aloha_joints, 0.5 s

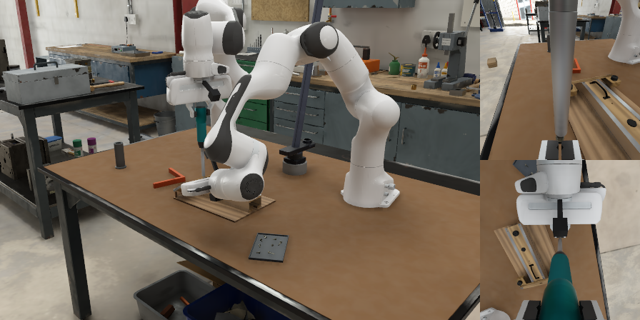R joints 44 20 -4 86 2 73 -35, 561 79 363, 0 0 -100, 97 -26 0, 35. L joints 35 36 -28 116 88 91 31, 564 93 143, -24 -93 -28, -97 24 1, 3. Camera 1456 1134 686, -67 -67 -33, -70 71 -1
[0.613, 0.631, -0.497, 2.021, 1.531, 1.596, 0.541, 0.03, 0.772, 0.355, -0.065, 1.507, 0.027, 1.282, -0.606, 0.43]

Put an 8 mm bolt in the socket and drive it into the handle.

[0.615, 0.625, -0.496, 2.023, 1.531, 1.593, 0.545, 0.07, 0.772, 0.354, -0.065, 1.506, 0.027, 1.284, -0.606, 0.00]
